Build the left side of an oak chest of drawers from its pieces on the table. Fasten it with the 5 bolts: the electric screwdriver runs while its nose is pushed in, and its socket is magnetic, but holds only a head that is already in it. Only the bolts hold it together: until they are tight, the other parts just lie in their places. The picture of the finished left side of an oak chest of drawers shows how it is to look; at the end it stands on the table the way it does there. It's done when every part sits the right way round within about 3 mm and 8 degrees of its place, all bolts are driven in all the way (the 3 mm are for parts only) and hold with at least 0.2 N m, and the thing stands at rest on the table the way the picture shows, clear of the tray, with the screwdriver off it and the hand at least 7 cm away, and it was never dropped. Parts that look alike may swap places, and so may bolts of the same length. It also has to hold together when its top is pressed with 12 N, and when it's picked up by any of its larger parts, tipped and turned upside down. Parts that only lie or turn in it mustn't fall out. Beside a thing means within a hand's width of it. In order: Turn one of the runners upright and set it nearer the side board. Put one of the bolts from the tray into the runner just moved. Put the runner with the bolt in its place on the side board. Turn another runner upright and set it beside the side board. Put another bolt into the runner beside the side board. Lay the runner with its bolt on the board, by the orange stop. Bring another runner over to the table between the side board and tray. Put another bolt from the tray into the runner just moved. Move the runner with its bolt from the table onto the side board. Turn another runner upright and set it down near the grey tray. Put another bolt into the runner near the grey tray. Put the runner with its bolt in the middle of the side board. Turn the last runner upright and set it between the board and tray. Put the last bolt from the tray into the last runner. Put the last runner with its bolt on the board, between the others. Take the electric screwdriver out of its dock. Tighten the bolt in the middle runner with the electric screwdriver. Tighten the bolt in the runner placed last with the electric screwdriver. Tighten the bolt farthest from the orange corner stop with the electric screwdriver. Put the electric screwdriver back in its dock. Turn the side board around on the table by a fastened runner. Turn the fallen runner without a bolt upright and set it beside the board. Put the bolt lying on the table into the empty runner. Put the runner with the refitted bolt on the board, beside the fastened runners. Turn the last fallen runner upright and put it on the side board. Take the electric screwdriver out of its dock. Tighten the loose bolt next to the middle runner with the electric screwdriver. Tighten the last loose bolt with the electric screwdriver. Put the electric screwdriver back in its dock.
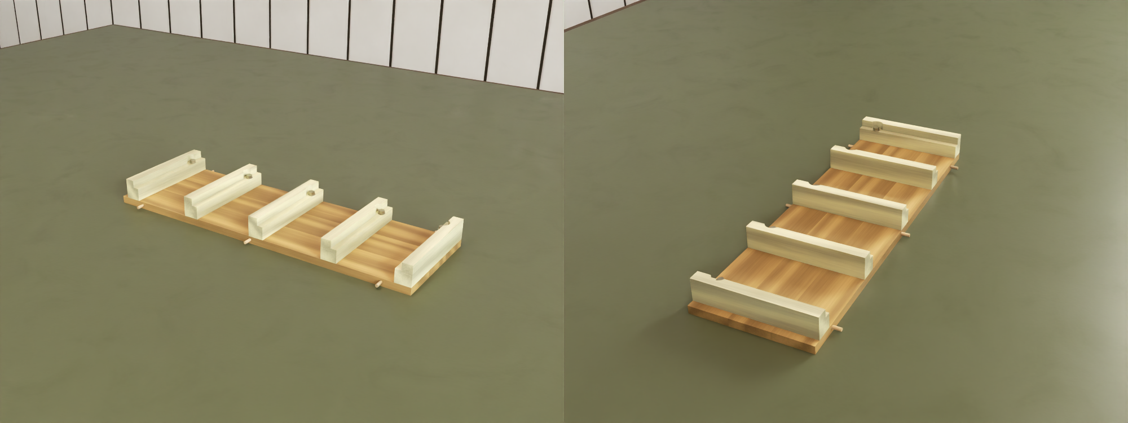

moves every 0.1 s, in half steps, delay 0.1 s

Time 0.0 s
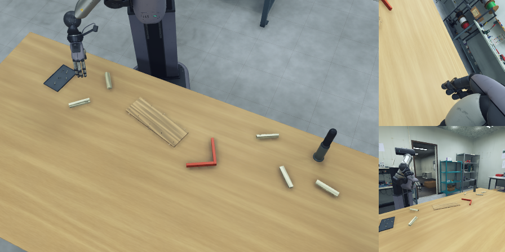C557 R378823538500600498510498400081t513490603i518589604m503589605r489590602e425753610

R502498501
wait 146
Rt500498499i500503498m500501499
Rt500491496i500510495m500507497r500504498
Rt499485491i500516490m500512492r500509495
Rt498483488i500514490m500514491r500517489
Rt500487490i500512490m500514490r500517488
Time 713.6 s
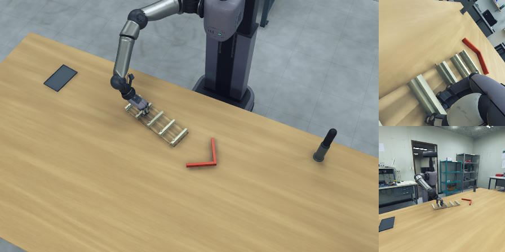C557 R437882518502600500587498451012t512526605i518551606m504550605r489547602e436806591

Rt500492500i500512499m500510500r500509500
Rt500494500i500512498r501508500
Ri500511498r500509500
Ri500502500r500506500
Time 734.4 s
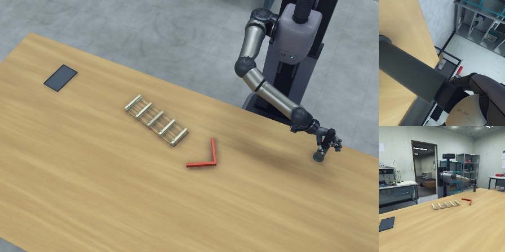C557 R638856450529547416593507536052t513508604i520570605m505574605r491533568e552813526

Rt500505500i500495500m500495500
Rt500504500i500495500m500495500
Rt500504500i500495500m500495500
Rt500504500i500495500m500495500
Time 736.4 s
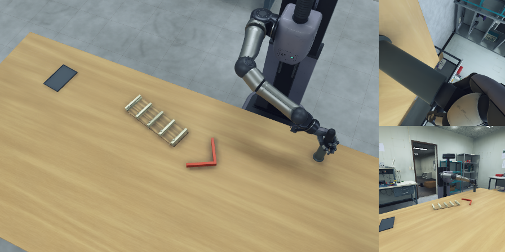C557 R638856450529547416593507536002t513530604i520546605m505544605r491533568e552813526

Rt505532480i495480490m498486490
Rt504527484m498489492
Rt503525486i495482491
Rt503522488i495482491m499493496
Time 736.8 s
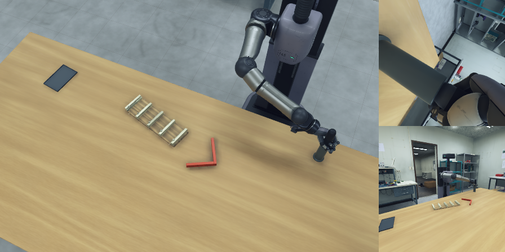C557 R639856450529547416593507536000t514539600i519542604m505536600r491533568e552813526

Rt503523487
Ri494480490
hold
hold
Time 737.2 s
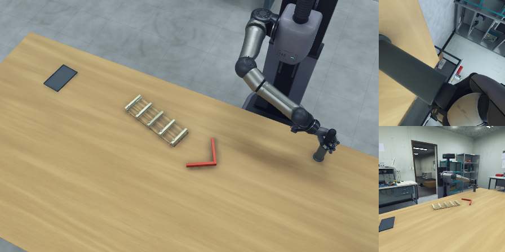C557 R639856450529547416593507535000t514539601i520542605m504536600r491533567e552812526

R498494506499500502500t502523487i494482490
R499488504498498503500
R500482503496498505500
R499478502496498505500i494482491
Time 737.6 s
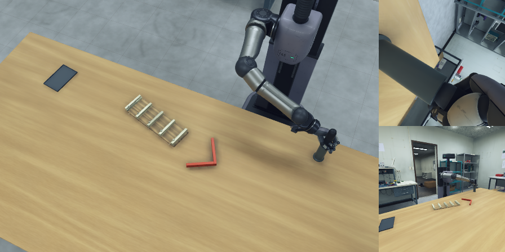C557 R639855450528546416593508536000t513539601i520541604m504535600r491533567e553811526

R500476500496500505500m499493496
R501476498496500505500i494482490
R501468498i493481489
R502458501
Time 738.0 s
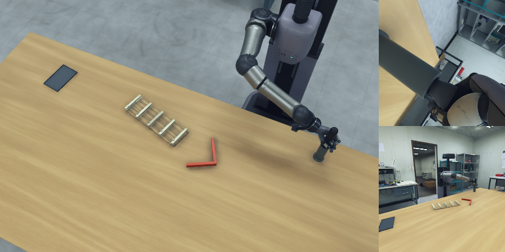C557 R639851450527545415593511536000t514538601i520540605m504535600r491533567e553808526

R502444501i494482490
R500430500t502524487i494483491
R500420500
R500410500
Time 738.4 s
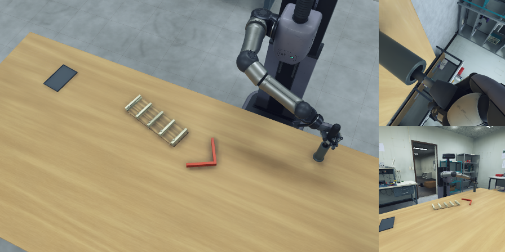C557 R639841449527545415593511536000t514539601i520541605m504535600r491533567e553801527

R499410502t501523487i493481489
R499414502
R499428502m499493495
R502442501i493483491
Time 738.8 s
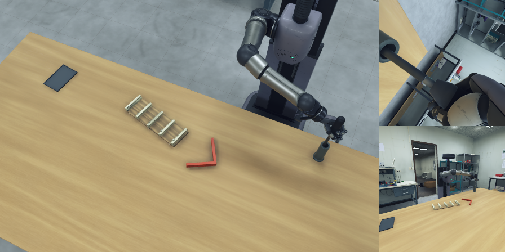C557 R639829449527545415593511536000t514539601i520540604m504535600r491533567e553794529

R502460501
Ri493483491
Rt501522488
hold
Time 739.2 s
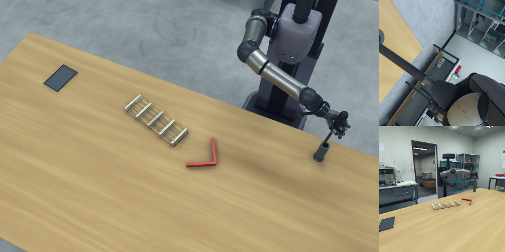C557 R639823449527545415593511536000t513539600i521541605m504532598r491533567e553792529

Ri493481490
Rt501521489m500496498
Ri493481489
Ri493481489m500496497
Ri493481489
hold
Ri494483491
hold
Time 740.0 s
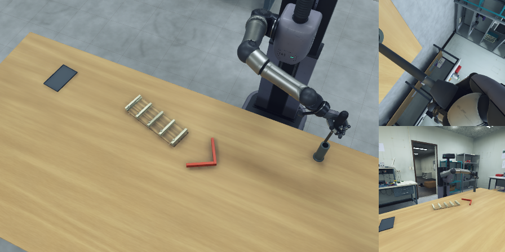C557 R639823449527545415593511536000t513539600i520540605m504532598r491533567e553792529

Ri493482490
Ri493480489
Rt501520490
hold
Ri493482490
hold
Ri493481490
Ri493482490
Ri493482490
hold
hold
Ri493481489
hold
Rt500520490
hold
hold
hold
hold
Rt500519491
hold
hold
hold
hold
hold
hold
hold
hold
Ri493481489
hold
hold
Rt499519491
hold
hold
hold
hold
hold
Rt499518492
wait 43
R500496503502502501500
R491490506502508501500
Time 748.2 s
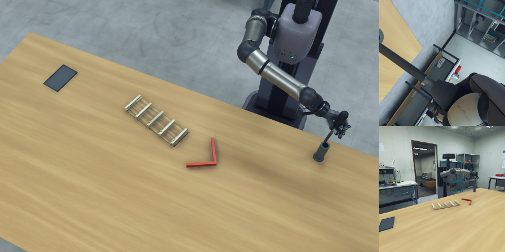C557 R639823449527545415593511536000t513539601i520539604m504532598r491533567e553792529

R478484509500516500500
R455480516500524500500
R432482521500532500500
R407486528500538500500
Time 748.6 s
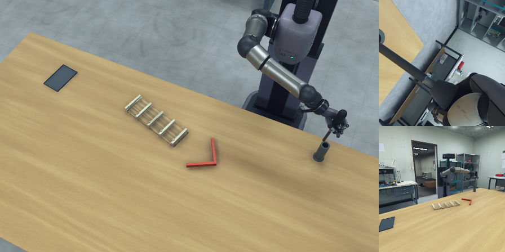C557 R632821451517545412596511525000t513539601i520539604m504532598r491533567e552781534

R388494529498542499500
R374500531500542497500
R366504532500544497500
R363508530500542500500e522430571
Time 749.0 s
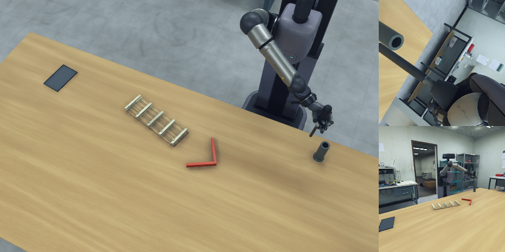C557 R616821455500544410599511505000t513539601i520539604m504532598r491533567e555762548

R363510530500542500500
R365510527500542500500
R364512525500542500500
R364514525500540500500e500478537
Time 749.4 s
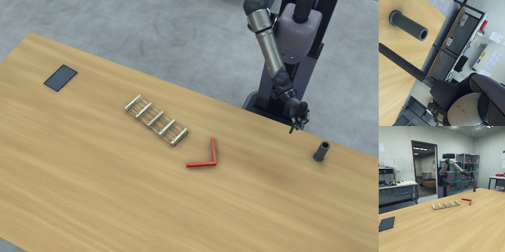C557 R589823460477544413597509479000t513539601i520539604m504532598r491533567e558754557

R364516525500540500500
R366518525500538500500
R368520523499538502500
R369522525502538501500
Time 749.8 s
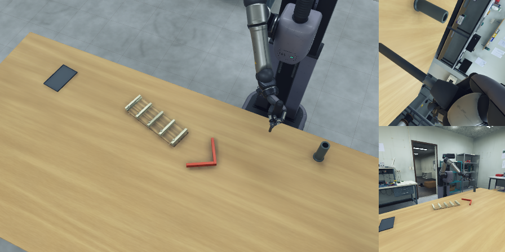C557 R569826464462544419592509461000t513539601i520539604m504532598r491533567e556752561

R368522526502540501500e487500508
R368520526500540500500
R368520526500540500500
R369520525499538502500
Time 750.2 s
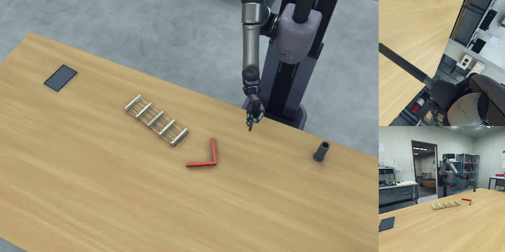C557 R546829468445543429581508442000t513539601i520539604m504532598r491533567e554753562

R369520525499538502500
R369522525499540502500
R370522523500540500500
R368522523500540500500
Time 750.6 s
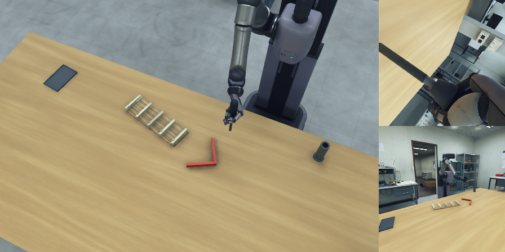C557 R524833473431542442567508426000t513539601i520539604m504532598r491533567e551755560

R366524525500540500500e469526482
R366524525499540502500
R368524526499540502500
R371524526499540502500
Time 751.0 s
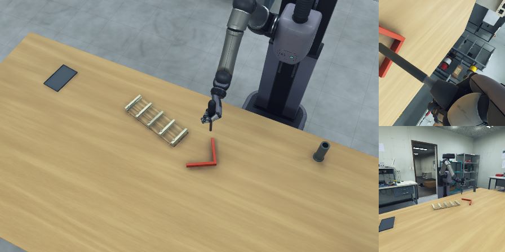C557 R498838478418542461546507412000t513539601i520539604m504532598r491533567e546759557

R374526525497540500500
R383526523498538499500
R396524519498536499500
R414522515500534500500
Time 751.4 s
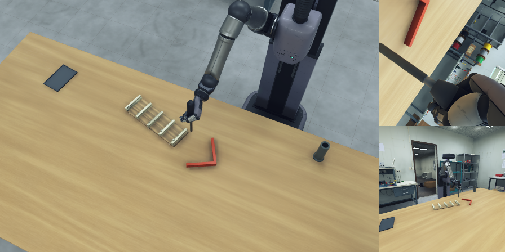C557 R480842482412542477529506404000t513539601i520539604m504532598r491533567e542766552

R429520512499530502500
R448520506499526502500
R465518504500522500500
R480512503500514500500
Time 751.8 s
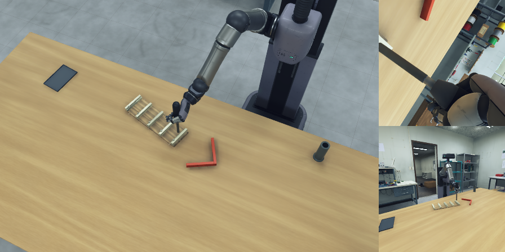C557 R467846485409542491512506401000t513539601i520539604m504532598r491533567e542772545

R494502501500508500500
hold
hold
hold
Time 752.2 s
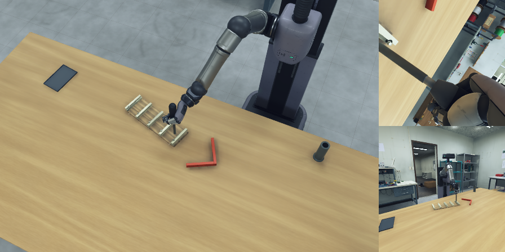C557 R466847485409542496507506400000t513539601i520539604m504532598r491533567e543773544

hold
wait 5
R502496501498500499500
hold
hold
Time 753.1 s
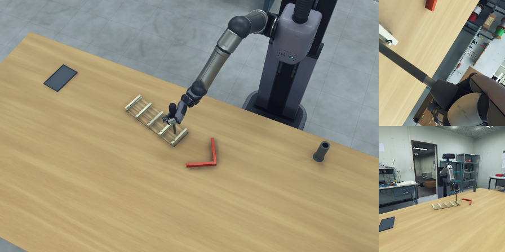C557 R466848485409542496507506400000t513539601i520539604m504532598r491533567e543773544

R504496501
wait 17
R503496500
R500496490
R496498479
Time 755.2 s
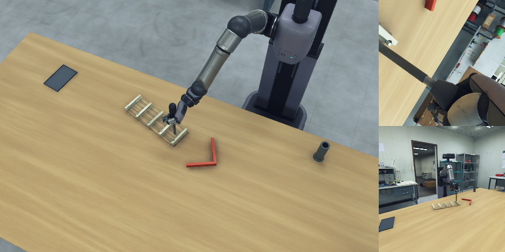C557 R465848484409542496507505400000t513539601i520539604m504532598r491533567e543774544

R494498471
R492498467
R495500474
R497500480
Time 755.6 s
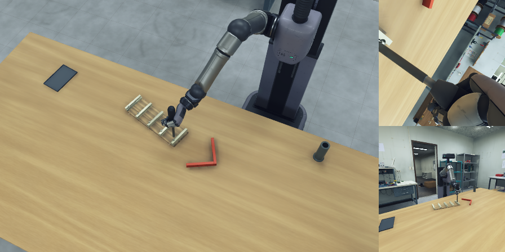C557 R464848480409542496507505400000t513539601i520539604m504532598r491533567e543777541

hold
hold
hold
hold
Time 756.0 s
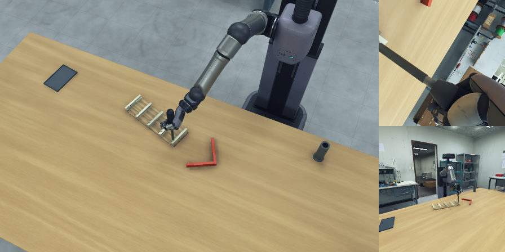C557 R463848478409542496507505400000t513539601i520539604m504532598r491533567e543778540

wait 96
R502498501
R502500501
hold
R502502501
hold
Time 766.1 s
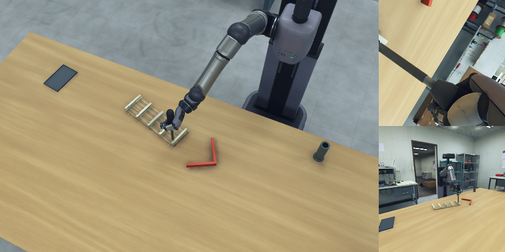C557 R463849478409542496507505400000t513539601i520539604m504532598r491533567e543779540

R503502500
R503504500e493504502
R506504499i493480488
R504508501
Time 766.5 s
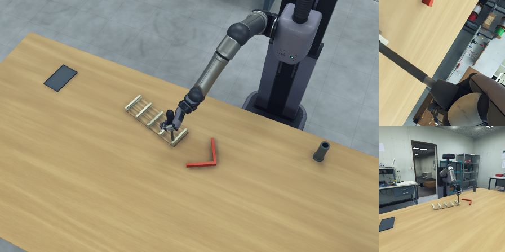C557 R463850478409542496507505400000t513539601i520539604m504532598r491533567e542779540

R503508500
R503510500i493480488
hold
hold
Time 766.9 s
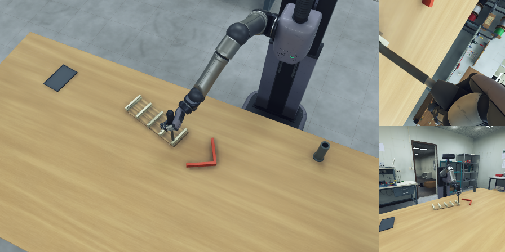C557 R463850478409542496507505400000t513539601i520539604m504532598r491533567e542780540

hold
hold
Ri493481489
hold
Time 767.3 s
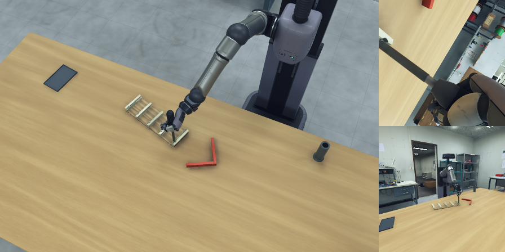C557 R464851477410543495507505400000t513539601i520539604m504532598r491533567e542780540

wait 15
R499502504
hold
R499500504
R499498504
R499496504
R499494504
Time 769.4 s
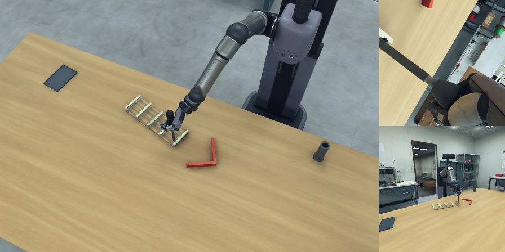C557 R463850478410543496507504400000t513539601i520540604m504532598r491533567e541779540

hold
hold
hold
hold
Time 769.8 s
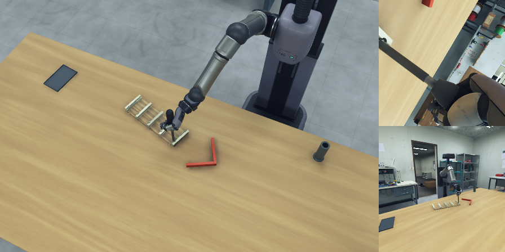C557 R463850478410543496507505400000t513539601i520540604m504532598r491533567e541779541

hold
hold
hold
hold
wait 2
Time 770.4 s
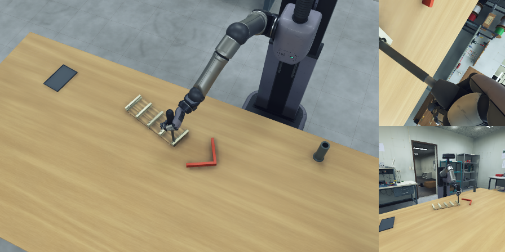C557 R463850478410542496507505400000t513539601i520540604m504532598r491533567e542779541

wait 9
R500498503
hold
hold
hold
hold
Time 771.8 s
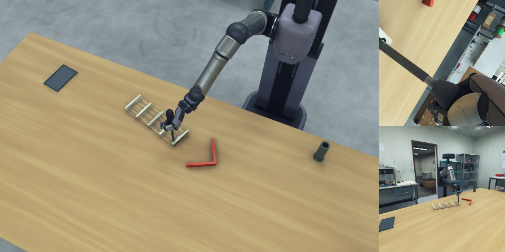C557 R463850478410542496507505400000t513539601i520540604m504532598r491533566e541779541

hold
hold
hold
hold
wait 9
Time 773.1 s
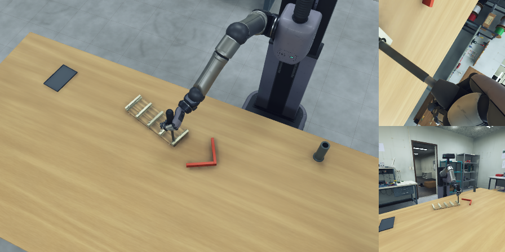C557 R463850478410542496507505400000t513539601i520540604m504532598r491533566e541779541

hold
hold
hold
hold
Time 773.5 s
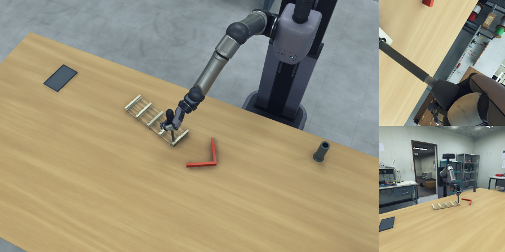C557 R463850478410542496507505400000t513539601i520540604m504532598r491533566e541779541

R500498500
hold
R499498502
hold
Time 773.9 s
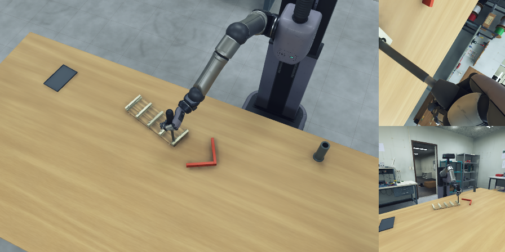C557 R463850478410542496507505400000t513539601i520539604m504532598r491533566e541779541

hold
hold
hold
hold
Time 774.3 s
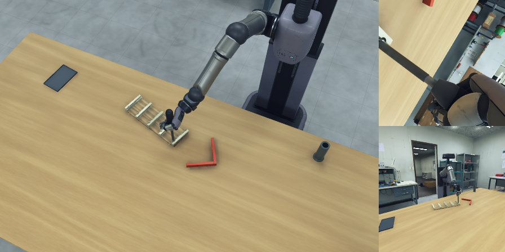C557 R463850479410543496507505400000t513539601i520539604m504532598r491533566e541779541

hold
hold
hold
hold
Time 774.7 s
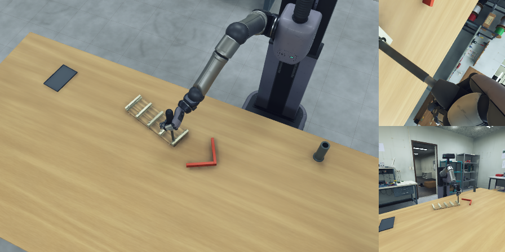C557 R463850479410543496507505400000t513539601i520539604m504532598r491533566e541779541

hold
hold
hold
hold
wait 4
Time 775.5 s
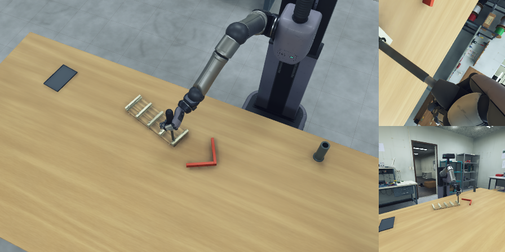C557 R463850479410543496507505400000t513539601i520539604m504532598r491533566e541779541

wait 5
R503496500
R506494499
R506492499
R507490498
R509488494
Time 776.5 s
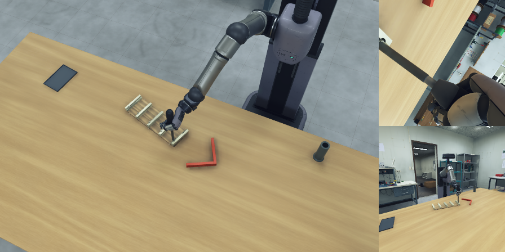C557 R463850478409542496507505400000t513539601i520539604m504532598r491533566e542779541

R516488489
R522490484
R521494486
hold
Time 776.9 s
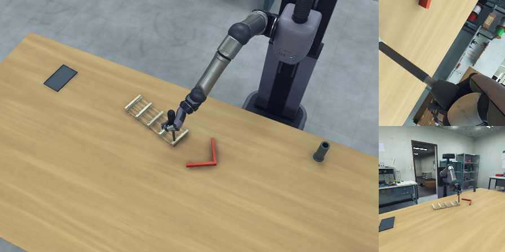C557 R465849476409542496507505400000t513539601i520539604m504532598r491533566e544779539

R508496496
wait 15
R503496502
R502498504
R501500506
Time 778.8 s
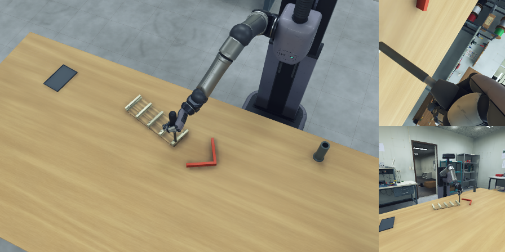C557 R466849476409542496507505400000t513539601i520539604m504532598r491533566e545779539

R502502504
R502504504
R502502504
R499500504
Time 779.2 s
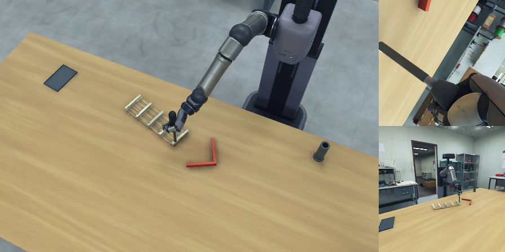C557 R466850476409542496507505400000t513539601i520539604m504532598r491533566e544779539

R498498506
R498496506
hold
R499494504
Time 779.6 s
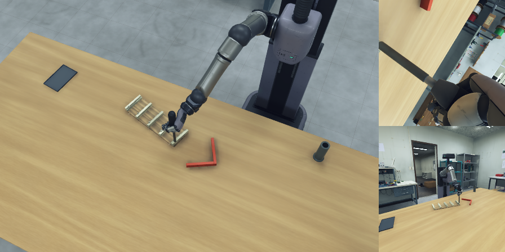C557 R465850477409542496507505400000t513539601i520539604m504532598r491533566e544779539

hold
hold
R503494500
R506494499
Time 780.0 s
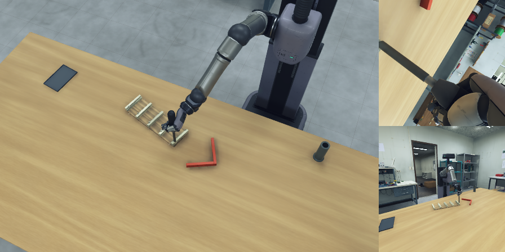C557 R465850477409542496507505400000t513539601i520539604m504532598r491533566e543779539

R506492499
R506490499
hold
hold
